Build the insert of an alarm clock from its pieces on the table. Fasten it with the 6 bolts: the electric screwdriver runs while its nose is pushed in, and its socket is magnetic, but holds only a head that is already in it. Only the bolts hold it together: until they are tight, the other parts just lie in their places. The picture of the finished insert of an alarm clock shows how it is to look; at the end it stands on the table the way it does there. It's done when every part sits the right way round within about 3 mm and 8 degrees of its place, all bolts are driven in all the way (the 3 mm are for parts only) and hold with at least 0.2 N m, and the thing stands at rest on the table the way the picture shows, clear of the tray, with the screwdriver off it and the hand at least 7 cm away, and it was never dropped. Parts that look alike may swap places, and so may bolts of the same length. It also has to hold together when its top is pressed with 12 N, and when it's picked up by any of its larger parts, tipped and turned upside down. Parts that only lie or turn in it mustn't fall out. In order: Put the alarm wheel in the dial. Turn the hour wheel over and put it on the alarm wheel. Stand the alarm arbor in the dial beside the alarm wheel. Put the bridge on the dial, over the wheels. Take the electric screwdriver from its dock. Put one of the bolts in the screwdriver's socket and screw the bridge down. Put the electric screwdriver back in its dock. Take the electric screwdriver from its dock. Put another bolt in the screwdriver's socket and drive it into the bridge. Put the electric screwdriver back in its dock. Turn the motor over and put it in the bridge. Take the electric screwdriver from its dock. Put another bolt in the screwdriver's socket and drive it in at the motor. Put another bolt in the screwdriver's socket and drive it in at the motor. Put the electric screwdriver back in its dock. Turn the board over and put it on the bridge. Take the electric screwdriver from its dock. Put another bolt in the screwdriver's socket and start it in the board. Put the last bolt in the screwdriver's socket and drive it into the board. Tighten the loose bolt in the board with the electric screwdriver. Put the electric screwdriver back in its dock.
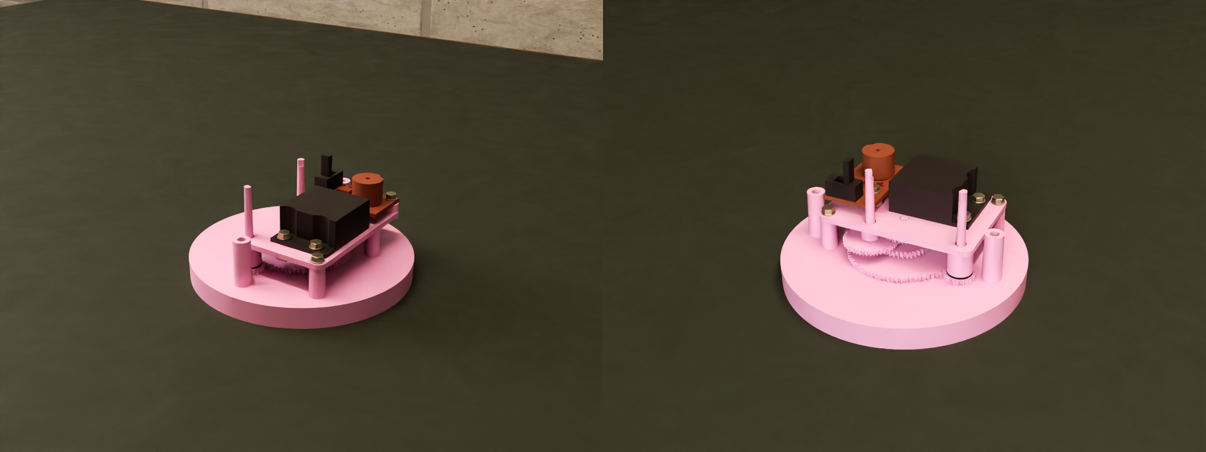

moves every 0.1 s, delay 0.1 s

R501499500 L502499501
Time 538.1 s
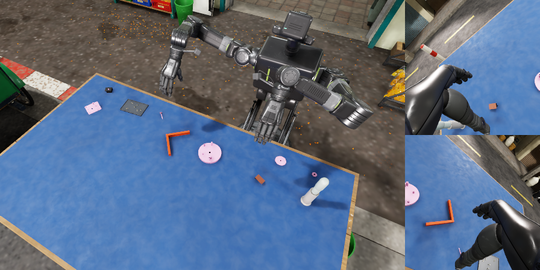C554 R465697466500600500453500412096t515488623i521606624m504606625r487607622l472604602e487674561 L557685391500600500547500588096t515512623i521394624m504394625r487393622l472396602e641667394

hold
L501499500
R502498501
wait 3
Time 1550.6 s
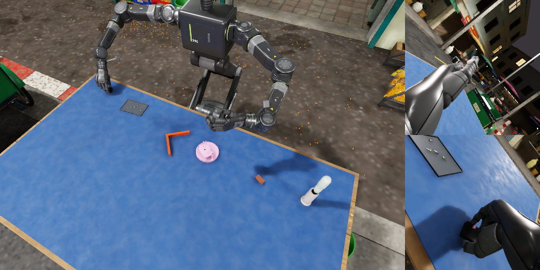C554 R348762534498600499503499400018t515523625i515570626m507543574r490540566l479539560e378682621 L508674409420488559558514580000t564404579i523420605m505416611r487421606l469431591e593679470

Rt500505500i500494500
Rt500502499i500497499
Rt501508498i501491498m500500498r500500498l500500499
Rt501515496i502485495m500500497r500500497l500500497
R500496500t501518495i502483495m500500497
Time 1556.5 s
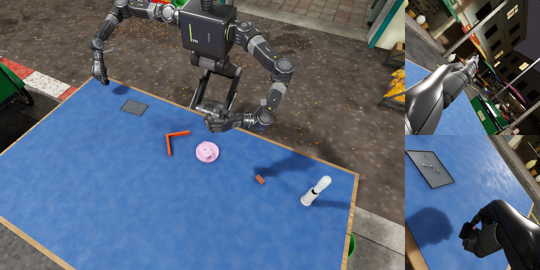C554 R347747534498600499503499400016t515525624i515567625m507545563r490543556l478542551e379677624 L504674406414491550548522585000t564404579i523420605m505416611r487421606l469431591e592680469

L484499488491485499500e500499500
L482501487490483498500
L481503487490482496500
L482506488490481493500e500502500
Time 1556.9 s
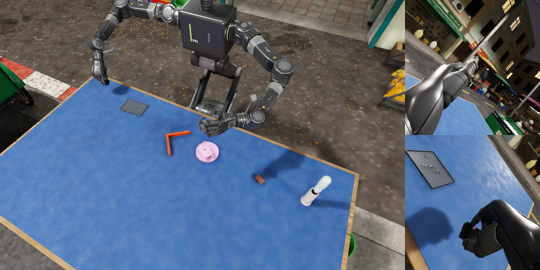C554 R347747534498600499503499400016t515525624i515567625m507545563r490543556l478542551e379677624 L496674399404500530528534590000t564404579i523420605m505416611r487421606l469431591e592682469

L482510488491481490500
L483515490492481486500e500502500
L484520494493482483500
L486524498494484479500
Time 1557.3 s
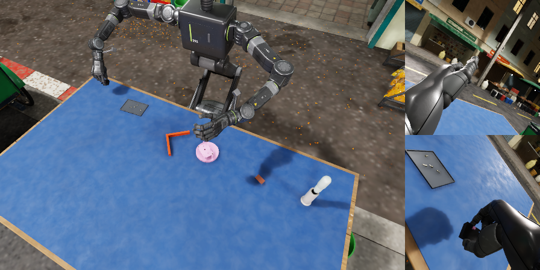C554 R347747534498600499503499400016t515525624i515567625m507545563r490543556l478542551e379677624 L488682394402520502511541590000t564404579i523420605m505416611r487421606l469431591e592683469

L488529503495487476500
L491533509497490473500e499501500
L494536515498493471500e499505500
L496540523499498468500e499505500
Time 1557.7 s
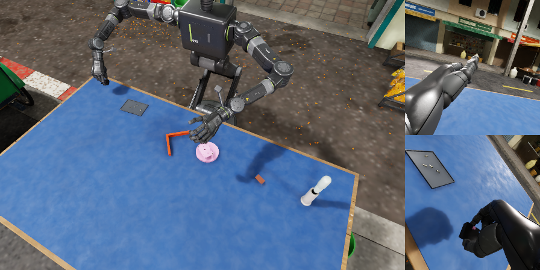C554 R347747534498600499503499400016t515525624i515567625m507545563r490543556l478542551e379677624 L484697397417554486513542590000t564404579i523420605m505416611r487421606l469431591e591684469

L500538527499501468500e499504500
L504535531500504469500e499503500
L507533534501507469500e499502500
L510530535501510470500e498502500
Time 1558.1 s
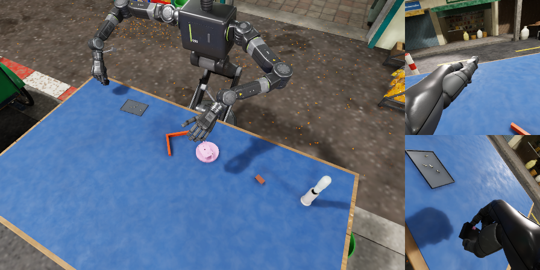C554 R347747534498600499503499400016t515525624i515567625m507545563r490543556l478542551e379677624 L486714409448585489534532588000t564404579i523420605m505416611r487421606l469431591e591685469

L512526536502511472500e499502500
L513521534502512475500e499502500
L514518531502512478500
L513513527502511482500e499502500
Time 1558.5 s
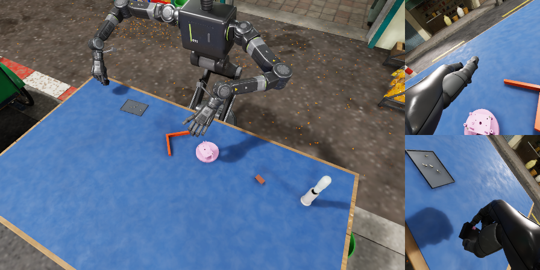C554 R347747534498600499503499400016t515525624i515567625m507545563r490543556l478542551e379677624 L492724424481598496557514581000t564404579i523420605m505416611r487421606l469431591e591686470

L512510523502509485500
L510507517502508488500
L507504512501506492500e499501499
L504502506501503496500
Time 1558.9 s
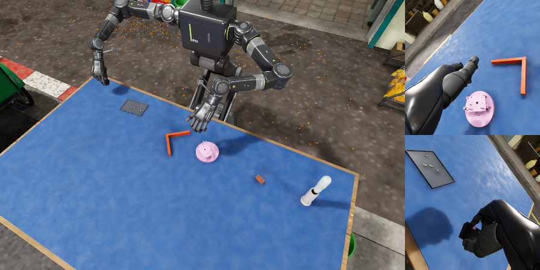C554 R347747534498600499503499400016t515525624i515567625m507545563r490543556l478542551e379677624 L497728432499600499567501574000t564404579i523420605m505416611r487421606l469431591e591687469

L502500503
hold
hold
hold
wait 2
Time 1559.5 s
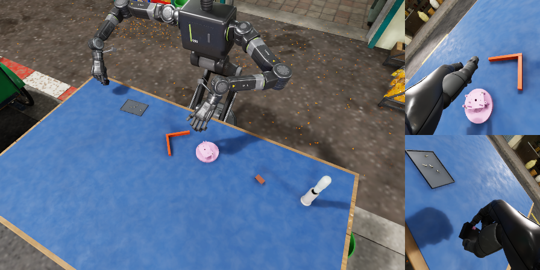C554 R347747534498600499503499400016t515525624i515567625m507545563r490543556l478542551e379677624 L497728432500600500568500573000t564404579i523420605m505416611r487421606l469431591e590687469

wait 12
Lt501501501i500499502
Lt510516511i500495509m500498502r500503499
Lt509547531i500487518m500495506r501515494l501507498
Lt486576541i501476515m501488510r502531481l504519490
Lt444590532i501482509m501481511r503532470l508526478
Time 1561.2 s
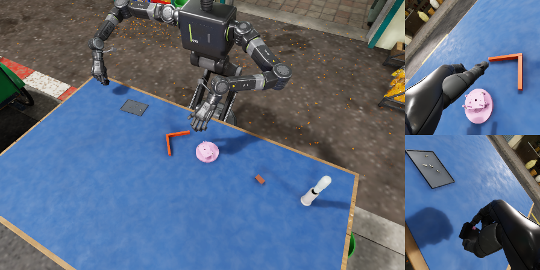C554 R347747534498600499503499400016t515525624i515567625m507545563r490543556l478542551e379677624 L497728432500600500568500573025t573447608i523404622m505410618r487438599l471439588e590687469

Lt448563516i501490502m501487507r503522469l507522474
Lt463533501m500491503l507511480
Lt487513497
Lt493506498r500501496l502500495
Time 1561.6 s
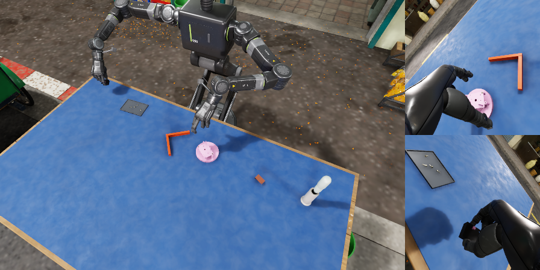C554 R347747534498600499503499400016t515525624i515567625m507545563r490543556l478542551e379677624 L497728432500600500568500573096t518510624i524394624m506394625r490460568l478461561e590687469

Ll501500498
hold
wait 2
R502498500 Lt500497501i500503501m500503500
R505498497501501498500 Lt500492501i500508501m500508500
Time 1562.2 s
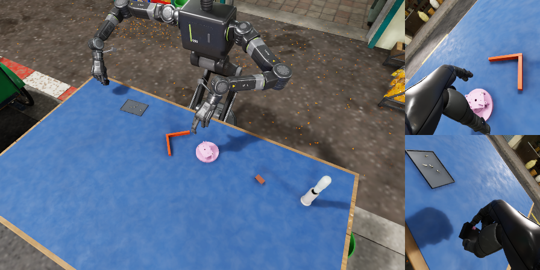C554 R347747534499600499503499400016t515525624i515567625m507545563r490543556l478542551e379677624 L497728432500600500568500573096t515511623i524396625m506396625r490460566l478461560e590687469

R509497493503502495500 L501499500501500502500t500489501i500511501m500512500
R517495486505503491500 L501498500501500503500t499488500i500512500m500512500
R523493481506505489500e495509484 L501497500502500504500t499488500i500511500m500512500
R528493477507506486500 L500495501502500505500t500488500i500511500m500512500
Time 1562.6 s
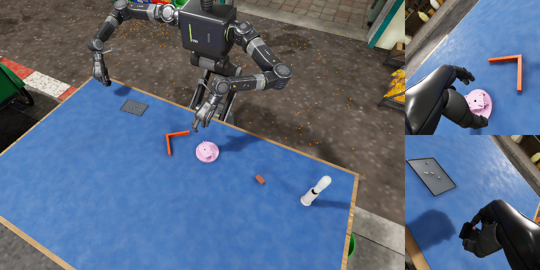C554 R354746529510599505499505400016t515525624i515567625m507545563r490543556l478542551e378680620 L497727432497600502568501573073t515497624i524410625m506409625r490460566l478461560e592687470

R531493476508506485500t501518495 L499495501503500506500t500486500i500512500m500512500
R532494476509506484500 L499496502503500506500t500498500i500499500m501500500
R531492475508507484500 L499494502504500507500t500489499i500504499m500504499r500500499l501500499
R531493476508507484500 L498493502504500508500t501477496i499510499m500510498r500500497l501500497
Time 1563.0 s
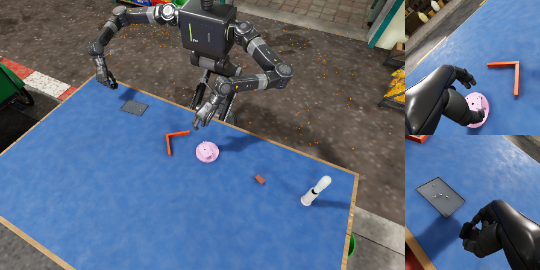C554 R367743519533593514492517402016t515525624i515567625m507545563r490543556l478542551e375686609 L496725433488599506568504573056t515487624i524416625m506417625r490460566l479461560e594687471

R531494478508507484500 L498493501504499509500t503464491i499519498m499518496
R531495478508507484500e498508474 L498493502504499509500t503468490i499519497m500518496r500500497l501500497
R531495478508507484500 L499494502504500509500t499516503i501496501m500496502r500500502l500500502
R530494478508507483500 L499494502504500508500r500500502
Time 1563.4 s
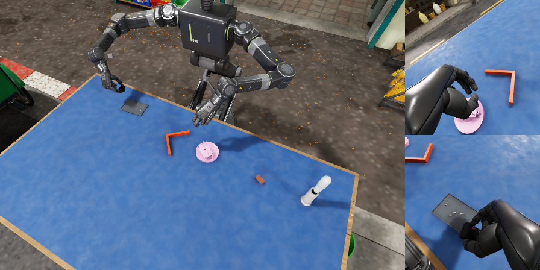C554 R381740509556581519488531406016t515525624i515567625m507545563r490543556l478542551e375690599 L494723434476596512567507574006t517456618i523435623m506434622r490460563l479461557e596688473

R530495479508506483500 L500493501504500508500t498527507
R531495478508506484500 L499493502505500509500r500499501
R533495477508507484500 L498493502505500509500
R533495477508507484500 L498493502504500509500t500501500
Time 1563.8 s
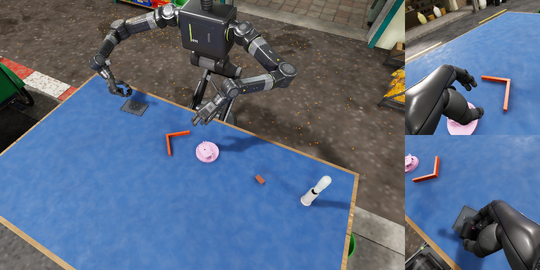C554 R396738498577559521489546412016t515525624i515567625m507545563r490543556l478542551e376695588 L492720435463591519565511575044t515483625i524424626m506424625r490460566l479461559e598688474

R531496478508507484500 L499493502504500509500
R530496479508507484500e505508478 L499493502504499508500
R531495480508507484500 L498493502504499508500
R532495480508507484500 L497494503504500509500
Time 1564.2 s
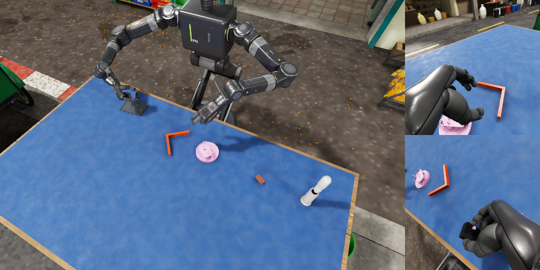C554 R407736490590540519492557418016t515525624i515567625m507545563r490543556l478542551e378699579 L491717435453585523563514576044t515483624i524424626m506424625r490459566l479461559e600689476

R532496479508507484500 L498494503505500509500
R532496478508507484500 L497494502505500509500
R531495478508507484500 L497494502504500509500
R530496479508507483500 L497495503504500508500
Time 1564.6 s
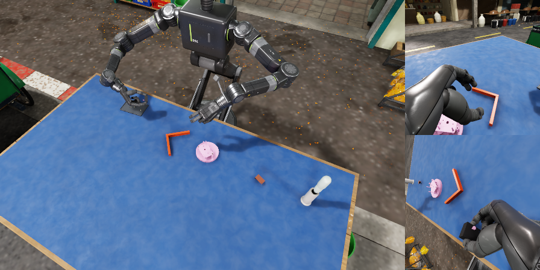C554 R421733480598516513499568426016t515525624i515567625m507545563r490543556l478542551e382705571 L490715436443577529562517577044t515483624i524424626m506424625r490459566l479461559e601691477

R531496480508507483500e510512483 L498495504504499508500
R531498479508507484500t502517496 L497495504504499508500
R533498479508507484500 L496496504503500508500
R535498479508507484500 L495498504503500506500
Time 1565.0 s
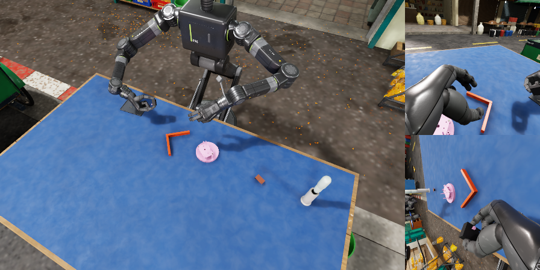C554 R434732470599490504510575434016t515525624i515567625m507545563r490543556l478542551e387710564 L488713437434568532559519578044t515483624i524424626m506424625r490459566l479461559e602693478

R537496478508507484500 L494501504502500504500
R535495479508507484500 L493501504501500503500
R533495481508507484500e516513487 L493503505501500502500
R531495482508507484500 L491504506
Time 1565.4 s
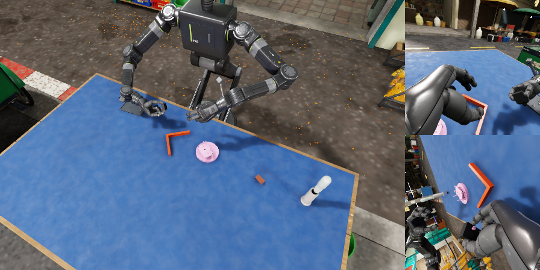C554 R448729460594467492522578442016t515525624i515567625m507545563r490543556l478542551e394717558 L485714439431564534558520579044t515483624i524424626m506424625r490459566l479461559e601695478

R533496481509507484500 L490506506
R534496480509507483500 L489507506500500501500
R533496479508507484500e528522488 L490508506
R531496481507506485500 L491508506
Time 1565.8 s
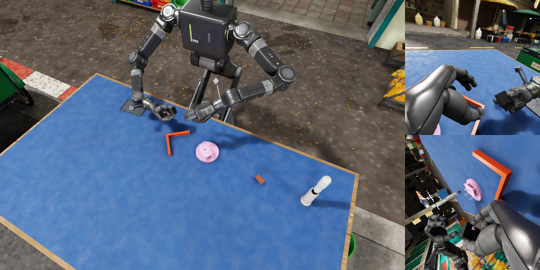C554 R462727451582448478536578449016t515525624i515567625m507545563r490543556l478542551e403724553 L481717441431563535558520579044t515483624i524424626m506424625r490459566l479461559e599697477

R528496484506506487500 L492506505
R521496489505505490500 L493503504
R514497494504503493500 L495502503
R507498498 L497501502
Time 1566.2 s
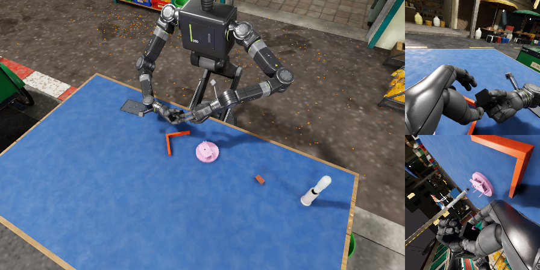C554 R471726445572438469544576452016t515525624i515567625m507545563r490543556l478542551e411729550 L478720442431563535558520579044t515483624i524424626m506424625r490459566l479461559e597698476

hold
hold
R499498501
hold
hold
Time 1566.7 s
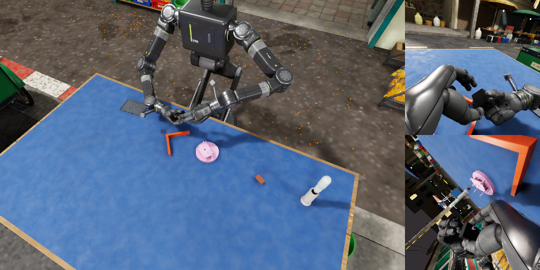C554 R471726444571438468545576452016t515525624i515567625m507545563r490543556l478542551e412729550 L478720442431563534558520579044t515483624i524424626m506424625r490459566l479461559e597698476

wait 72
L497500502500500499500e498496498
L495502502
L494503503500500499500
L495504503
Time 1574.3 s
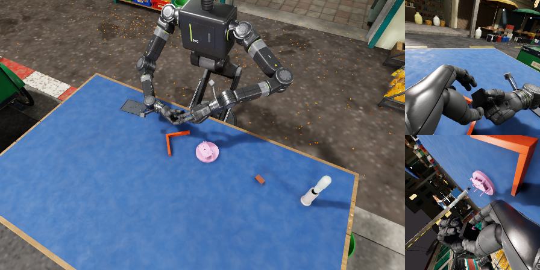C554 R471726444572438468545576452016t515525624i515567625m507545563r490543556l478542551e412729550 L477721442431564535558520579044t515483624i524424626m506424625r490459566l479461559e596698476

Rt502517495 L495503503
L495502503
L496501503
Rt502517496
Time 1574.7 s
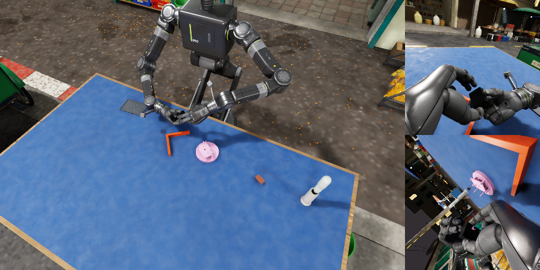C554 R471726444572438468545576452016t515525624i515567625m507545563r490543556l478542551e412729550 L475722443431564535558519579044t515483624i524424626m506424625r490459566l479461559e595699475

hold
Lt500498500i500502500m500502500
Lt500492500i500508500m500507500
Lt500498500i500502500m500502500
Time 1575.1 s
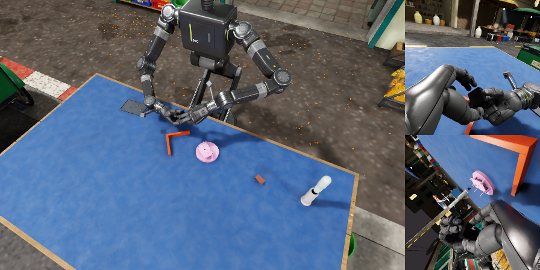C554 R471726444572438468545576452016t516525624i515567625m507545563r490543556l478542551e412729550 L475723443431564535558519579042t515482625i524425626m506425625r490459566l479461559e595699475

Lt500494499i500503499m500502499r500500499l500500499
Lt501490498i499505499m500504499r500500497l500500497
Lt501489498m500505499l501500497
Lr500500497
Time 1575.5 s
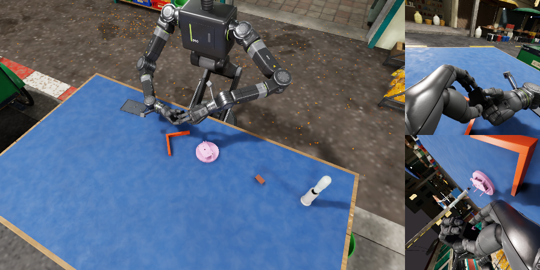C554 R471726444572438468545576452016t516525624i516567625m507545563r490543556l478542551e412729550 L475723443431564535558519579030t515475624i524430625m506430624r490460564l479461557e595699475

Li500505499m500503499r500500497l501499498
Lt500492498m500504499l500500498
Lr499500497l500500498
Lr499500497l500500498
Ll500499498
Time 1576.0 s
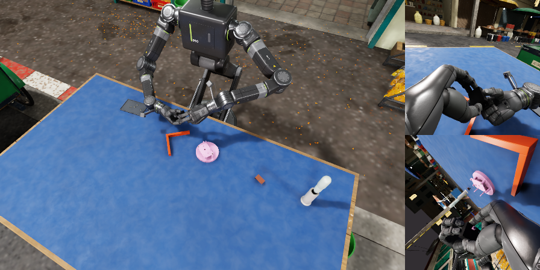C554 R471726444572438468545576452016t516525624i516567625m507545563r490543556l478542551e412729550 L475723443431564535558519579029t515474624i524431625m506431625r490460559l479461554e595699475

Lr500499497l500499498
hold
Rt501517495 Ll500499499
Lr500499499l500499499
Ll500499499
Lr500498499
Rt501517496
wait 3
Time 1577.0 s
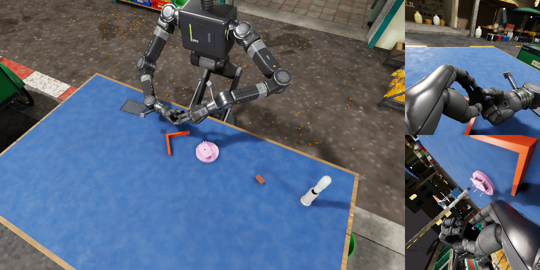C554 R471726444572438468545576452016t516525624i516567625m507545563r490543556l478542551e412729550 L475723443431564535558519579029t515475624i524431625m506431625r490457556l478458551e595699475

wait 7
Lt501492498
hold
hold
hold
hold
hold
Rt500517496
hold
hold
hold
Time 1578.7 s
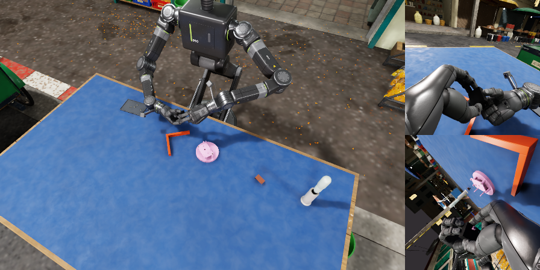C554 R471726444572438468545576452016t515525624i516567625m507545563r490543556l478542551e412729550 L475723443431564535558519579029t515475624i524431625m506431624r490457556l478458551e595699475

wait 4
Lt501492499
hold
hold
Lt501491498
hold
hold
hold
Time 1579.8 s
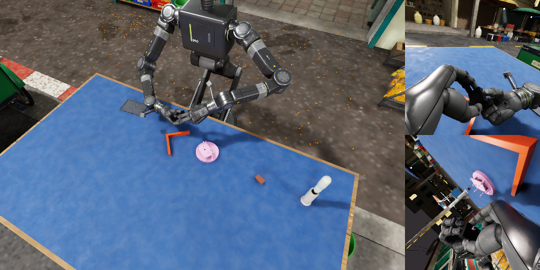C554 R471726444572438468545576452016t515525624i516567625m507545563r490543556l478542551e412729550 L475723443431564535558519579029t515475624i524431625m506431625r490457556l478458551e595699475

Rt501517495
hold
hold
Lt502491498
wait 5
Lt501491498
hold
Rt501516496
Rt501508498i501492498
Rt500499500i500501500
hold
